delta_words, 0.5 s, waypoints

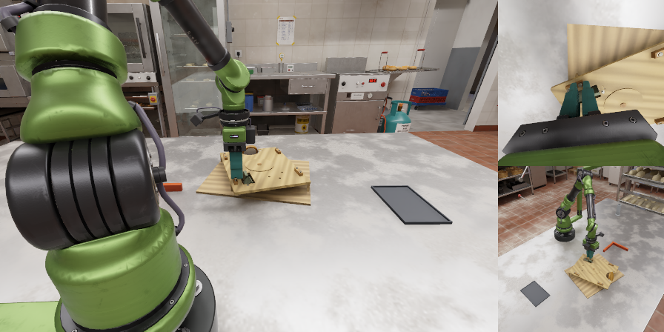R -34 257 513, 1 100 0, -2 0 100, 11. Camera 314, -1 43 90, 100 1 0

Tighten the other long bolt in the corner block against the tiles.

R left 2 up 1 away 4 ccw 44
